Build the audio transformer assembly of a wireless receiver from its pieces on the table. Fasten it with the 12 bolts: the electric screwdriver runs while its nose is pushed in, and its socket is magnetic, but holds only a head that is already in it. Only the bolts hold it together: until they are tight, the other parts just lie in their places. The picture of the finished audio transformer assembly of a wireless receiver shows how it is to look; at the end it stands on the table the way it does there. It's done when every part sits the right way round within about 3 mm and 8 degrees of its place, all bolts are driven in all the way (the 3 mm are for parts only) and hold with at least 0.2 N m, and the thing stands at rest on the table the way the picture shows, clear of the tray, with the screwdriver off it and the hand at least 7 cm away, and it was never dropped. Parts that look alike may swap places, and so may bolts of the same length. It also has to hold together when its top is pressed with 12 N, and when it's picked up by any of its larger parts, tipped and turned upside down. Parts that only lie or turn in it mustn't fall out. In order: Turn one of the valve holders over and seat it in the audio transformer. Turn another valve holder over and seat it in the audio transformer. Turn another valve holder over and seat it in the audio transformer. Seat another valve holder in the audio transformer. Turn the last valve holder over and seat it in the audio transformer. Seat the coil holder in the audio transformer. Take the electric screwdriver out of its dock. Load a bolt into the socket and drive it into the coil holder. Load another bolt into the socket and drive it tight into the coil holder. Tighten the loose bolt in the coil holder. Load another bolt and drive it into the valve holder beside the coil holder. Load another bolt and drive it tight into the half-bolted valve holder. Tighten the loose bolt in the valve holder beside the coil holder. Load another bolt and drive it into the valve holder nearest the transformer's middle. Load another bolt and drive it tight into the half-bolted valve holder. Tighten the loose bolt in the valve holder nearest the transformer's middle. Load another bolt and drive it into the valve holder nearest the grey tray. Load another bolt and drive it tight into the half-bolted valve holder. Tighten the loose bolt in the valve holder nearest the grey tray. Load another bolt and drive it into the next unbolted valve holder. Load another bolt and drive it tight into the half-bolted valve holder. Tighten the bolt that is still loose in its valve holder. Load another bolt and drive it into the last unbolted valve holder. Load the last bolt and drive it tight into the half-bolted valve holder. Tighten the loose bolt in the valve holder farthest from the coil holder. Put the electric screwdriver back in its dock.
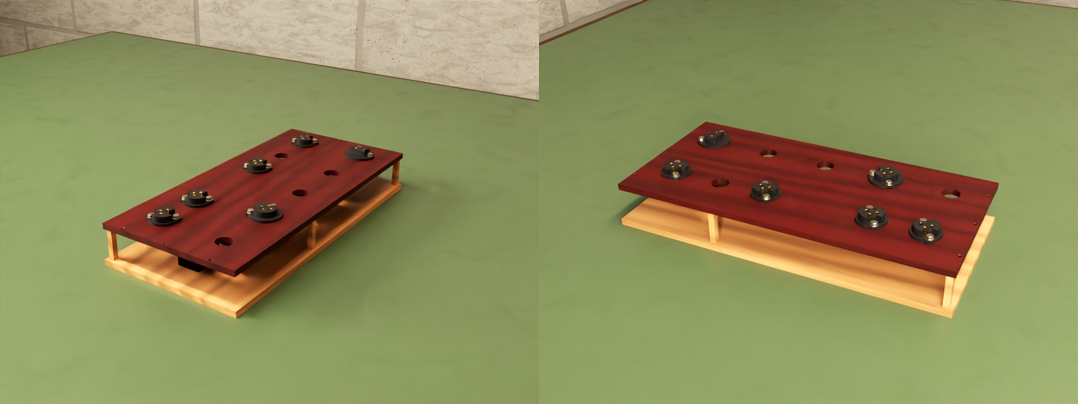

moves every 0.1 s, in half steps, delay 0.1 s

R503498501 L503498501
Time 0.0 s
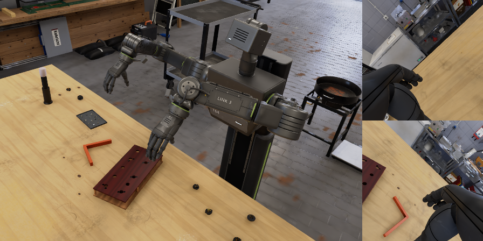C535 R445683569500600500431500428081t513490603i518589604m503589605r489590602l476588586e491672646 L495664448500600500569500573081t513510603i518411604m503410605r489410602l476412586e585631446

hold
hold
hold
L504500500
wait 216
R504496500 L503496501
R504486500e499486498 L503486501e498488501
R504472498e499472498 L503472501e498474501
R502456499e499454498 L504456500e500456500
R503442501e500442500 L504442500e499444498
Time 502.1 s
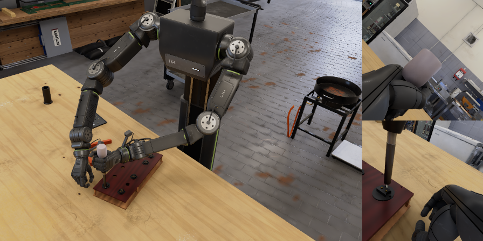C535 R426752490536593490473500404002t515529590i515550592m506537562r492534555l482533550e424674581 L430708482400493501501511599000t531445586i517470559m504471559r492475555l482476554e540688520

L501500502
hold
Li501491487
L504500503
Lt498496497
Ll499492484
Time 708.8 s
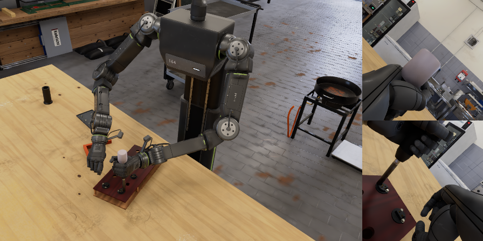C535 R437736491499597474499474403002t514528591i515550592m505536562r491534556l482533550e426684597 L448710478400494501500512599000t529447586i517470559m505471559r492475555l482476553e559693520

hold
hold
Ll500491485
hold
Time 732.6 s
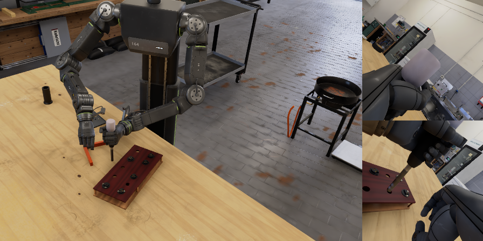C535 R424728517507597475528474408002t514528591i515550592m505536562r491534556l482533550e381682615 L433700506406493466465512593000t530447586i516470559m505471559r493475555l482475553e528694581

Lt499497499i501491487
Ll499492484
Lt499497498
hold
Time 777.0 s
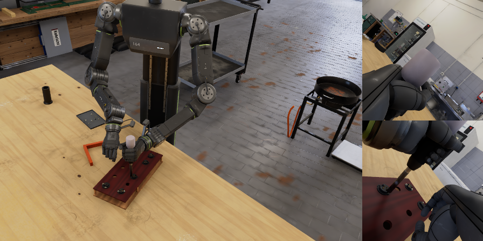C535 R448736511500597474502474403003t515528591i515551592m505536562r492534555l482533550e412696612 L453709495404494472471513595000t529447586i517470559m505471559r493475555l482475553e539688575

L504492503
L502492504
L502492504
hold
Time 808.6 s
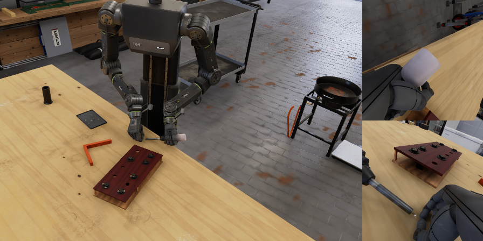C535 R471758574536593491476500403000t514531589i516545591m506538554r492536548l482535544e420704663 L506743552480489403461410519000t529447586i517470559m505471559r493475555l482475553e553698644

hold
hold
Ll500491485
Lr499490489
Rt500498501 Li500490489m499491491
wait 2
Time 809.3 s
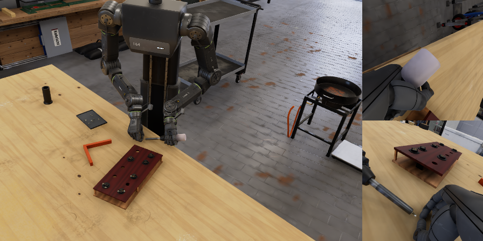C535 R471758574536593491476500403000t514531589i516545591m506538554r492536548l482535544e420704663 L506743552480489403461410519000t529447586i516470559m504471559r493474556l482475553e553698644

Lt500498499
Li501491488m500492490
hold
L503496501t499497498
R498498501 L504492500i502491488
R500492500 L507484496
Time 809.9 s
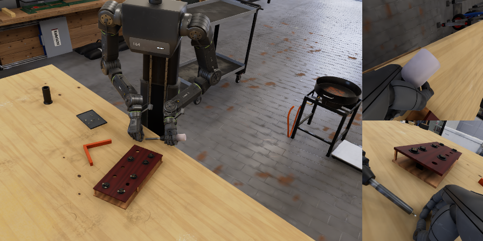C535 R471758574536593491476500403000t514531589i516545591m506538554r492536548l482535544e420704663 L506743552480489403461410519000t529447586i516470559m504471559r493474556l482475553e553698644

R499484498 L508474494499502498500
R496476493498498501500t500498500i500504500m500500502r500500501l500500501 L502460486495506494500t499498499
R494468483497498504500t500499500m500501503 L492446475489510488500r499491488
R489462474498496505500m500499505r500498503l500499504e484502477 L475436461484514481500t499499499
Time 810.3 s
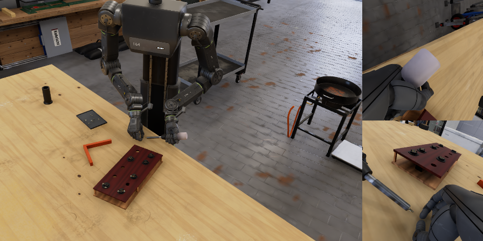C535 R471756574536593491477500403000t514529590i516547592m506538555r492536549l482535544e419704663 L507739551479488403460410520000t529446586i517470559m504471559r493474556l482475553e555697644

R484456464496496506500m500499505r500498504 L461430450481520476500
R481454458496496509500t501500500r500499502 L453422443476524472500
R481452454496496509500m500500503r500500502 L452416441476526470500
R483450450494496510500i499501500r500500502l500500501 L453412443474526471500
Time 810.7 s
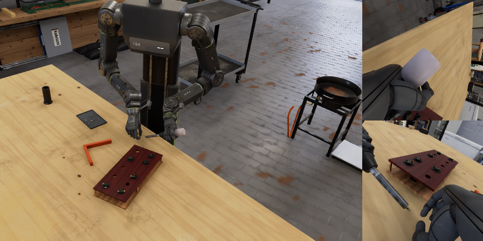C535 R469751569533594491479498402002t514529590i516550592m506537560r492534552l482534547e417704658 L503729545469482407453417531000t529447586i517470559m504471559r493475555l482475553e556698639

R484450447494494510500 L455412442474526471500
R484452447494494510500r500500502l500499502 L455414442474524471500m500492490
R483452450494494510500 L452414441474524471500i501491488
R482452453496496509500e486500451 L449420441476526470500
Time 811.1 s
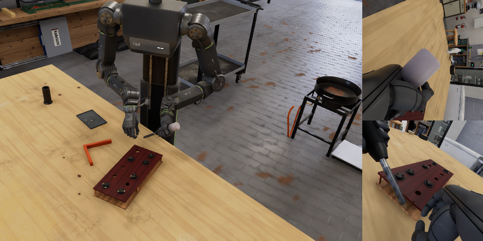C535 R465742559528595488482493402003t515529590i515551592m506537562r492534554l482533549e416705651 L493713533450475417446435552000t529447586i517470559m505471559r493475555l482475553e556700629

R482450453496496509500 L449430441475526468500
R482448453494496510500 L449448441475526468500
R480448452494494510500 L449468441473526469500
R480454452494494510500 L449484441474526471500
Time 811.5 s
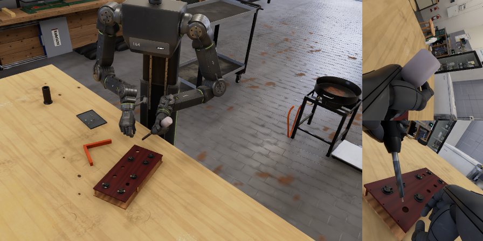C535 R462733551523596486485490402003t515529590i515551592m506537562r492534555l482533550e414705642 L484701523434474429444454569000t529447586i517470559m505471559r493475555l482475553e556700616

R481464449494494510500e483490446 L449496441476526470500
R482478447494494510500e473484439 L449500441476526470500
R478494444494494510500e468480438 L449500441476526467500
R476506440492494511500 L448500439476526467500
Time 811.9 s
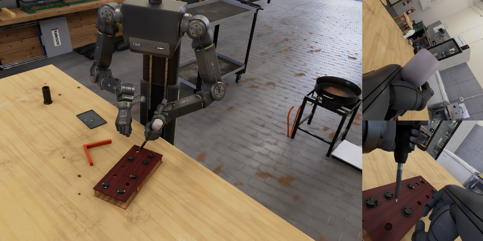C535 R459727542517597484489485402003t515529590i515551592m506537562r492534555l482533550e411703633 L475699513421476444449475583000t529447586i517470559m505471559r493475555l482475553e553699603

R476514436492494511500 L450498438476526467500
R476518436493494513500 L450498438477524469500
R476516436493494513500 L454500441478524471500
R475516439493494513500 L459506447480520474500m500492489l500491485
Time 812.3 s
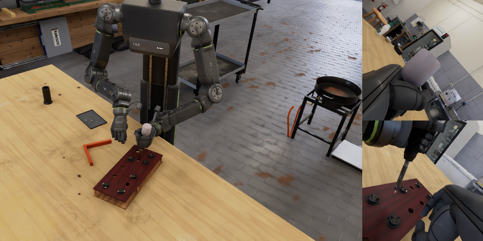C535 R455729530511597481494481402003t515529590i515551592m506537562r492534555l482533550e408700624 L465699503410484460460497592000t529447586i517470559m505471559r493475555l482475553e549695590

R475518439492494511500 L471514461485516479500
R475520439492494511500 L483520475490510485500
R477518442492494511500 L493526490
R479516450492496511500 L499526498
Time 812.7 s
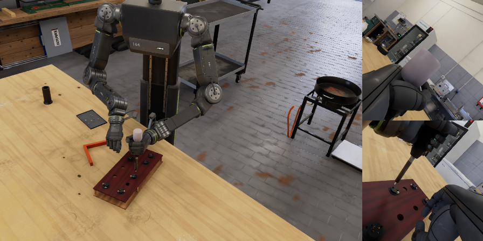C535 R450733519505597478499478403003t515529590i515551592m506537562r492534555l482533550e409697617 L459702496405492470470511595000t529447586i517470559m505471558r493475555l482475553e546690579

R484510461493496508500 L501520502r498490489
R491506473 L500514500501500497500
Lm499492490
hold
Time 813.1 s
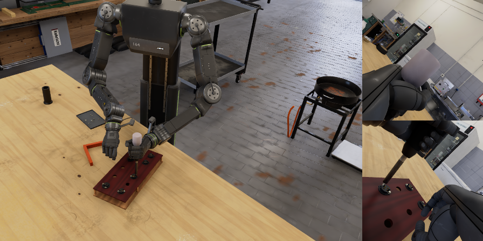C535 R448735511501597474503474403003t515529590i515551592m506537562r492534555l482533550e410695612 L459706495404493471471512595000t529447586i517470559m505471558r492475555l482475553e545689577

hold
Lr499490489
R499498503501500502500
Ll500492485
hold
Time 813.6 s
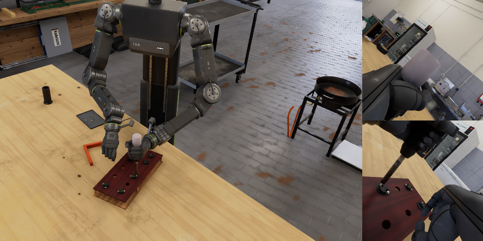C535 R447735511501597474503474403003t515529590i515551592m506537562r492534555l482533550e410695611 L459706495404493471471512595000t529447586i517470559m504471558r492475555l482475553e544689577

Lm500491490
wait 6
Lr499490489
hold
hold
hold
Li501490489
hold
hold
hold
hold
L502502504
L502504504
L501506502
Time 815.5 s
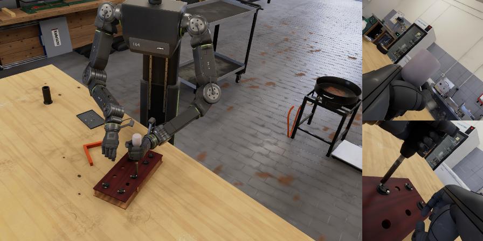C535 R447735511500597474503474403003t515529590i515551592m506537562r492534555l482533550e410695611 L459707495404493471471512595000t529447586i516470559m504471559r492475555l482475553e544689577

hold
L501500502
hold
hold
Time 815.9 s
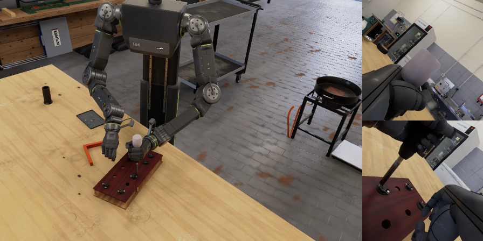C535 R447735511500597474503474403003t515529590i515551592m506537562r492534555l482533550e410695611 L460707495404493471471512595000t529447586i516470559m504471559r492475555l482475553e544689577

L499498503l499492485
hold
L498498501
hold
hold
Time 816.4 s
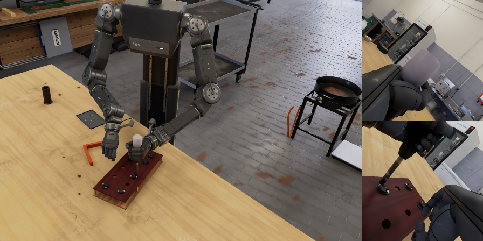C535 R447735511500597474503474403003t515529590i515551592m506537562r492534555l482533550e410695611 L459707495404493471471512595000t529447586i516470559m504471559r492475555l482475553e544689577

Lm500491491
L500498504l500492485
Li501491488
hold
L499498503m500492490
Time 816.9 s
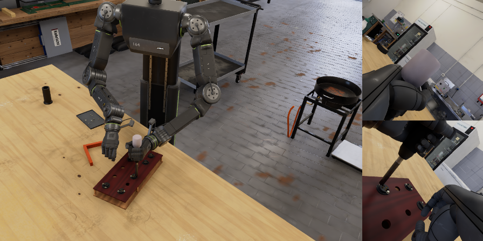C535 R447735511500597474503474403003t515529590i515551592m506537562r492534555l482533550e410695611 L459707495404493471471512595000t529447586i516470559m505471559r492475556l482475553e544689577

hold
hold
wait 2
Ll500491484
hold
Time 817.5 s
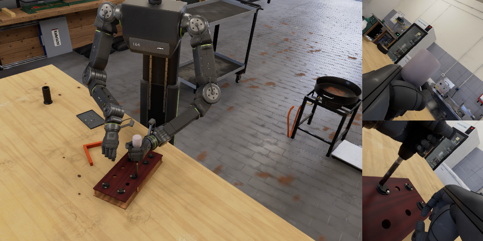C535 R447735511500597474503474403003t515529590i515551592m506537562r492534555l482533550e410695611 L459708495404493471471512595000t529447586i516470559m505471559r492475555l482475553e544689577

hold
hold
Ll500491484
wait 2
L501498502
hold
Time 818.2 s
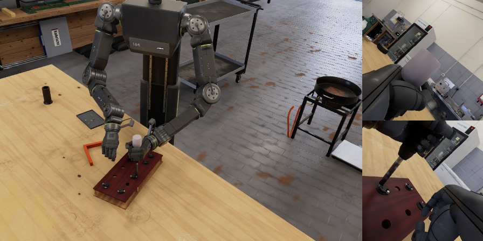C535 R447735511500597474503474403003t515529590i515551592m506537562r492534555l482533550e410695611 L459708495404493471471512595000t529447586i516470559m505471559r492475555l482475553e544689577

hold
hold
hold
hold
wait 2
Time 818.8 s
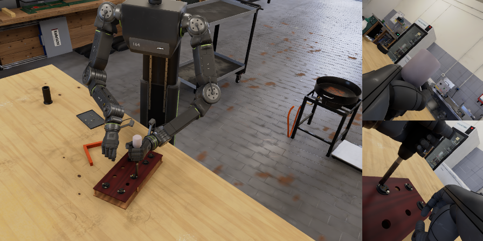C535 R447735511500597474503474403003t515529590i515551592m506537562r492534555l482533550e410695611 L460708495404493471471512595000t529447586i516470559m505471559r492475555l482475553e544689577

Lr499491488
Li502491489
hold
Ll500492485
L500498504
hold
L500500504m499492490
L500502504
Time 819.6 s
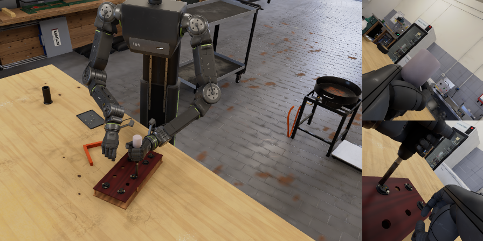C535 R447735511500597474503474403003t515529590i515551592m506537562r492534555l482533550e410695611 L460708495404493471471512595000t529447586i517470559m505471559r493475555l482475553e544689577

L500506504
L499506503i501491489
L497506504r499490489
L497508504
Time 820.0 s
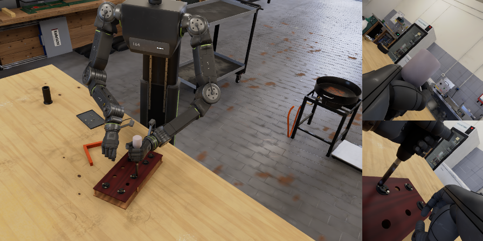C535 R447735511500597474503474403003t515529590i515551592m506537562r492534555l482533550e410695611 L460709495404493471471512595000t529447586i517470559m504471559r493475555l482475553e544689577

R500500500
L498506501
hold
hold
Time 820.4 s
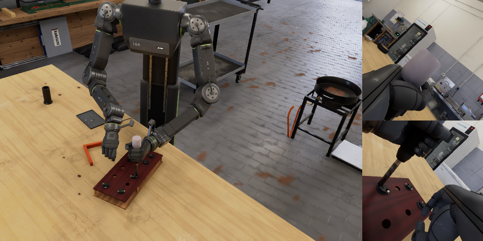C535 R447735511500597474503474403003t515529590i515551592m506537562r492534555l482533550e410695611 L459709495404494471471512595000t529447586i517470559m504471559r493475555l482475553e543689577

L502504504m500492490
hold
L500504504i500491488
L498504505
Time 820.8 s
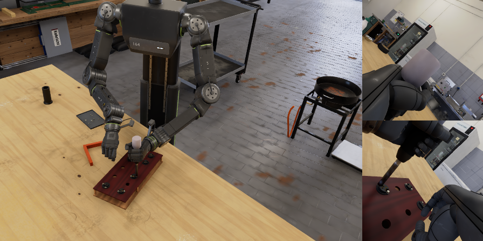C535 R447735511500597474503474403003t515529590i515551592m506537562r492534555l482533550e410695611 L459709495404494471471512595000t529447586i517470559m505471559r493475555l482475553e543689577

hold
Ll499492485
L500504504
Lt500498499
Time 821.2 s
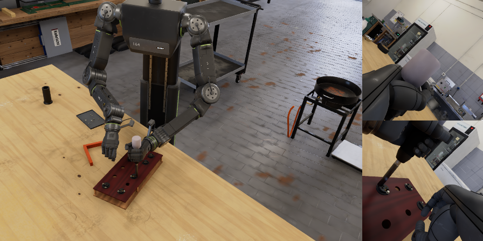C535 R447735511500597474503474403003t515529590i515551592m506537562r492534555l482533550e410695611 L459709495404494471471512595000t529447586i516470559m505471559r493475555l482475553e543689577

L500504504t500497499
Li501491488
Lt499497499
hold
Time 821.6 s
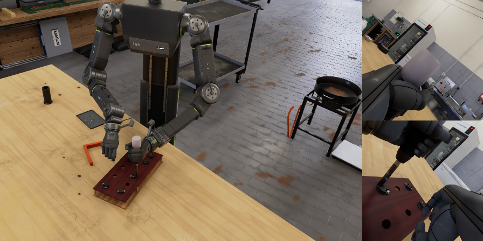C535 R447735511500597474503474403003t515529590i515551592m506537562r492534555l482533550e410695611 L459710495404494471471512595000t530446586i516470559m505471559r493475555l482475553e543689577

Lt499496498l500492485
hold
hold
Lt498496498
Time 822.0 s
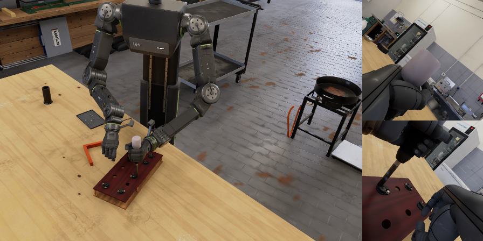C535 R447735511500597474503474403003t515529590i515551592m506537562r492534555l482533550e410695611 L459710495404494471471512595000t530446586i516470559m505471559r493475555l482475553e543689577

Li502491488
Lt499498499r498490489
Lt500499499
hold
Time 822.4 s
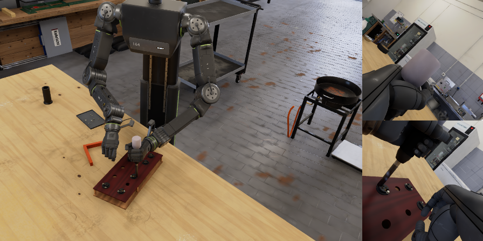C535 R447735511500597474503474403003t515529590i515551592m506537562r492534555l482533550e410695611 L459710495404494471471512595000t529446587i517470559m505471559r493475555l482475553e543689577

Ll500491485
hold
L500504504
L499506503
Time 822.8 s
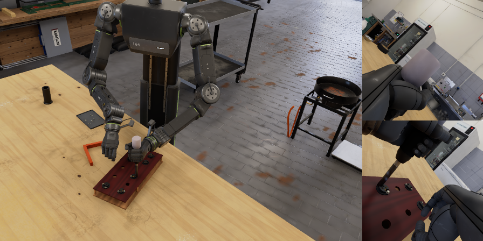C535 R447735511500597474503474403003t515529590i515551592m506537562r492534555l482533550e410695611 L459710495404494471471512595000t530447587i517470559m505471559r492475555l482475553e543689577

L499508503m500492489
L499510503
Li501491489
L500510504
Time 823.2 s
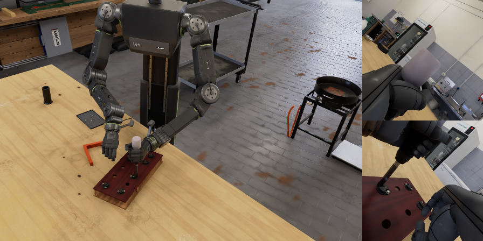C535 R447735511500597474503474403003t515529590i515551592m506537562r492534555l482533550e410695611 L459710495404494471471512595000t530447587i517470559m505471558r492475555l482475553e543689577

hold
hold
hold
hold
